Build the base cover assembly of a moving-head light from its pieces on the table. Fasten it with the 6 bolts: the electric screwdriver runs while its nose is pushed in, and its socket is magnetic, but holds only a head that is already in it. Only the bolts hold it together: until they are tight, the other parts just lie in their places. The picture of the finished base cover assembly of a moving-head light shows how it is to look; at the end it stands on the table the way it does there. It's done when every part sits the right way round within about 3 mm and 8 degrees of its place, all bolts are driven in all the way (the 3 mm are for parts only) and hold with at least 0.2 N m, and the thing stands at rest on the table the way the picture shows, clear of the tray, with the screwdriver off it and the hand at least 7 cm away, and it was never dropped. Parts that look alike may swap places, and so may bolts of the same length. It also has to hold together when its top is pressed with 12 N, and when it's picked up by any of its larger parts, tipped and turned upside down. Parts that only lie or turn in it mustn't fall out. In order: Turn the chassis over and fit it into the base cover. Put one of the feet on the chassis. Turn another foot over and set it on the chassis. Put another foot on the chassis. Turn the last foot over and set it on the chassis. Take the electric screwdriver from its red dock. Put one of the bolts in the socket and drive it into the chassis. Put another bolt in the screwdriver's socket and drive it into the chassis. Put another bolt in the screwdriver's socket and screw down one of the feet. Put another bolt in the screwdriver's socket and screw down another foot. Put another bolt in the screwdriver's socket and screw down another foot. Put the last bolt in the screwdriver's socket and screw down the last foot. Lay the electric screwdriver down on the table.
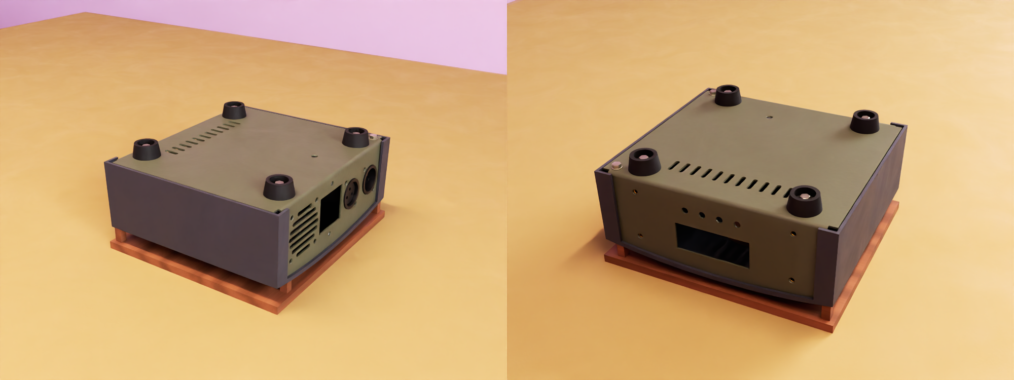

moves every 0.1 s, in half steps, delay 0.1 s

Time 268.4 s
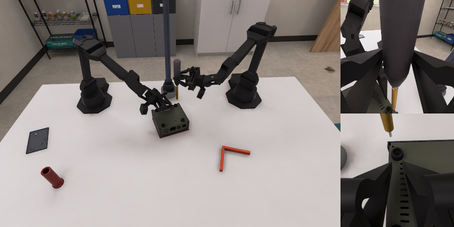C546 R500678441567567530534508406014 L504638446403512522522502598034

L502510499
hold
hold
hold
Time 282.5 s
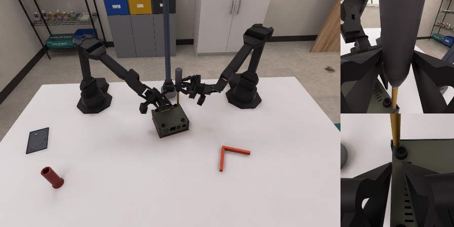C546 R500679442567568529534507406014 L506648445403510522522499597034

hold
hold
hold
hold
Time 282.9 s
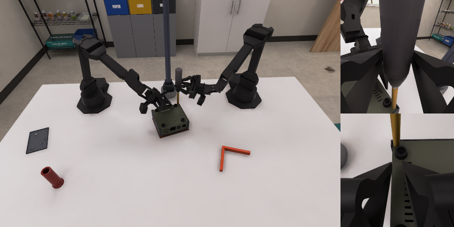C546 R500679442567568529534507406014 L506649445403510522522499597034

hold
hold
hold
hold
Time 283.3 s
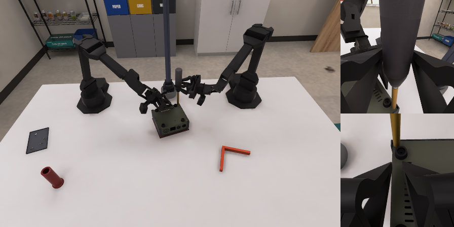C546 R500679442567568529534507406014 L506649445403510522522499597034

hold
hold
hold
hold
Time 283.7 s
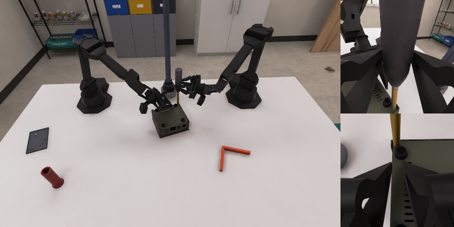C546 R500679442567568529534507406014 L506649445403510522522499597034

hold
hold
R501462497
R489452493496502493500
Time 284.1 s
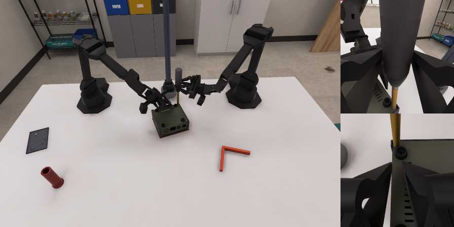C546 R500679442567568529534507406014 L506649445403510522522499597034

R467442487497504495500
R434434478497510499500
R402434471498518501500
R380444468496528505500
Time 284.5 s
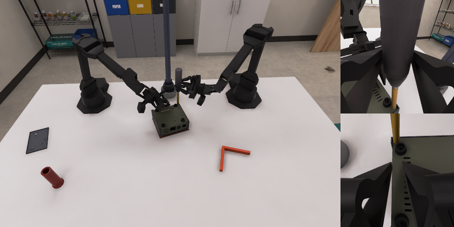C546 R496676440567569528532508406014 L506649445403510522522499597034

R364456466495536507500
R359470469497540511500
R355478469498542513500
R353482475499540514500
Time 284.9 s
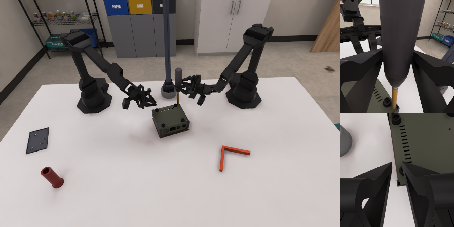C546 R477673436565574518516510402014 L506649445403510522522499597034

R351486476499540514500
R351488478499540514500
R350492477501540513500
R351494476502540515500
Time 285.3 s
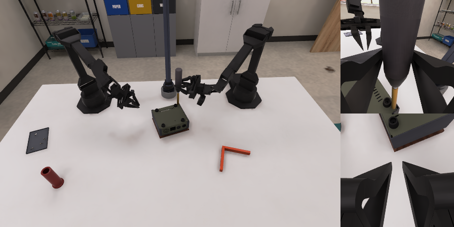C546 R454673432560580506494512401014 L506649445403510522522499597034

R351496476502542515500
R351498476504542514500
R352500477504544514500
R351502476504544514500
